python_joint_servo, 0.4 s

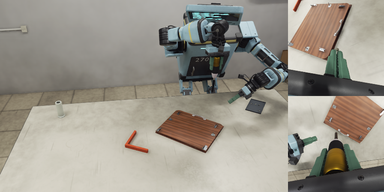R joints 146 20 -90 72 112 -106 52, 548 -111 382, 0 0 -100, 6 -100 0, 35. L joints 87 33 -60 101 -86 63 -75, 509 18 134, -1 -77 -64, -79 40 -46, 2. Torso joints 376. Base. Camera 1791 -573 995, -85 6 -52, 8 100 -3
right.servo_j([2.556, 0.342, -1.578, 1.251, 1.955, -1.849, 0.901])
right.gripper.move(0.035)
left.servo_j([1.516, 0.585, -1.044, 1.760, -1.504, 1.099, -1.304])
left.gripper.move(0.002)
torso.move(0.376)
base.move(0.000, 0.000, 0.000)

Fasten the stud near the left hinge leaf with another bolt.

right.servo_j([2.572, 0.272, -1.575, 1.157, 1.962, -1.870, 0.961])
right.gripper.move(0.025)
left.servo_j([1.447, 0.437, -0.963, 1.615, -1.380, 0.947, -1.068])
left.gripper.move(0.000)
